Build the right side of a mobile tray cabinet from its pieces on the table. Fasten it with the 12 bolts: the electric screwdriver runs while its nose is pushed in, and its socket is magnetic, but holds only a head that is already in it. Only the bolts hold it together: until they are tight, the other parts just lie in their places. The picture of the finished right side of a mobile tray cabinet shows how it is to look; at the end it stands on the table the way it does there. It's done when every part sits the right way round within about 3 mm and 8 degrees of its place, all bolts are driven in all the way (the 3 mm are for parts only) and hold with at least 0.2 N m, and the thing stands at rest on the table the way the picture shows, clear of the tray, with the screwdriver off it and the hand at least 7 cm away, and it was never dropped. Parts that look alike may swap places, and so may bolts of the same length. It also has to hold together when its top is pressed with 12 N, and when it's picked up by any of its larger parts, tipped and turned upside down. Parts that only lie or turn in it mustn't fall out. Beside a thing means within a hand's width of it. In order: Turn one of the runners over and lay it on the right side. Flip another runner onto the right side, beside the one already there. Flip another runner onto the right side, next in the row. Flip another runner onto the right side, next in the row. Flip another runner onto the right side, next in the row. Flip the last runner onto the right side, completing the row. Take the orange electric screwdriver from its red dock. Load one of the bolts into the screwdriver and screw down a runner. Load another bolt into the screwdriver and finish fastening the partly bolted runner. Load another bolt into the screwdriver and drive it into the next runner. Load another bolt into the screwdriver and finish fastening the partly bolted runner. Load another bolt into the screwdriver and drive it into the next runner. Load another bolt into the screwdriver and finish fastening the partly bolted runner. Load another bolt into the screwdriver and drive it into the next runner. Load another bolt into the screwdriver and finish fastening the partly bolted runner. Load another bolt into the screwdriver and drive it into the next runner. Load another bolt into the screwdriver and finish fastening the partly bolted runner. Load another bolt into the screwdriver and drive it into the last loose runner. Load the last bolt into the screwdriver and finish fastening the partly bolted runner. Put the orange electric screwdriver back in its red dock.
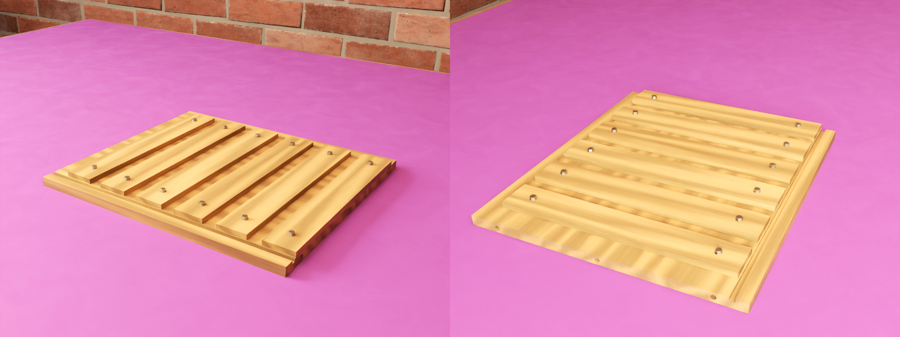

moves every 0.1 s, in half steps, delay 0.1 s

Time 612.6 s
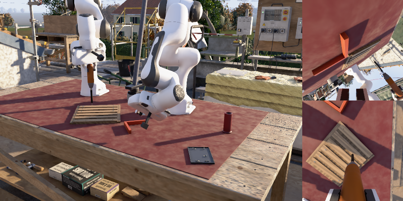C516 R414577650504600496434500424034e389485762 L484619599440554559422444473010e533497641

R440532532 L570516438452532504500
R452534525501504502500 L567516439455534502500e518502495
R463530521 L565514440458532503500
R477524513500502500500 L563514441460534502500
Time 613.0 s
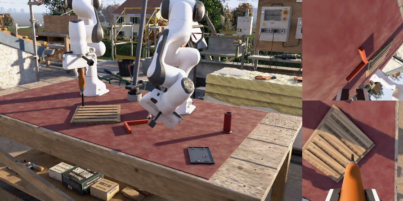C516 R401585657504600497432500427034e389483767 L499622585450572549423438513010e536497641

R488520507 L568514437458538498500
R497516502 L569516436460540497500
R500510500 L570516433460542497500
L569516436463544496500
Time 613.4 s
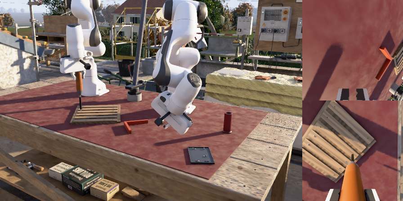C516 R398590659504600497431500427034e388484766 L513625572462584538433447551010e539498639

R500500500 L568514434464544493500
L571514435465546490500
L571514435466546489500
L568514434468548488500
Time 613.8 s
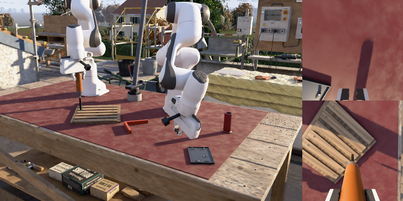C516 R398590659504600497431500427034e388484766 L527628560474593526451464579010e542501635

L568514437472548486500
L562516442476544486500
L554518449479538487500
L545522458482532489500
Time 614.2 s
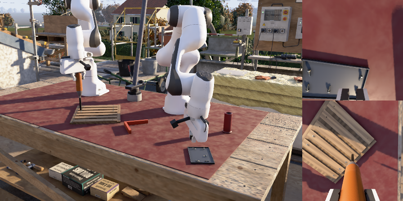C516 R398590659504600497431500427034e388484766 L543631545491599510485489598010e544505631

L538522465485526490500
L526524476489518492500
L514524485494510497500
L508520493496504497500
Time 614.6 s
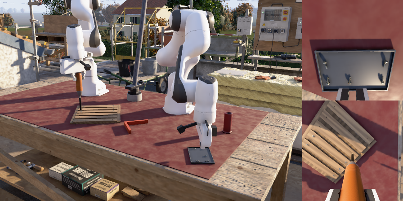C516 R398590659504600497431500427034e388484766 L551635538499600501505499600010e546510628

L501514497
L497506499
hold
hold
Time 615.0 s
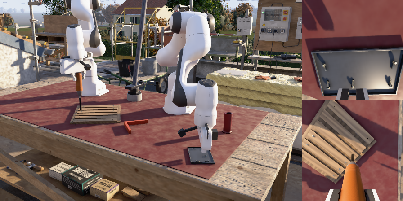C516 R398590659504600497431500427034e388484765 L552638537500600499507501600010e547512626

hold
hold
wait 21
L500502500
R498500501 L500504500500502500500
